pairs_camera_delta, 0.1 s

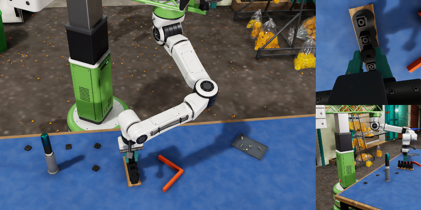R -112 224 1485, -2 71 70, 98 -14 17, 27. Base. Camera 1275, 5 -73 -68

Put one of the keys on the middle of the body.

position x=+0 y=+1 z=+1 rotation rx=-0.1 ry=+0.0 rz=+0.0 grip=+15 | base forward=+0 left=+0 turn_left=+0.0
